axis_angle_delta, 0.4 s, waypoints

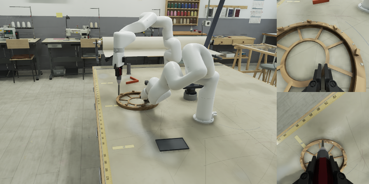R 533 -86 203, 2 -1 -100, -56 -83 0, 32. L 356 45 34, 0 -71 -70, -100 0 -1, 7. Camera 728 1462 645, -20 -91 -35, -98 21 2

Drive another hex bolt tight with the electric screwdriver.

right position: -0.3 -0.2 -0.7; rotation: -0.17 0.96 -0.21 0.2; gripper: 0.0
left position: 0.0 0.1 -0.4; rotation: 0.72 0.64 0.26 0.6; gripper: 0.8
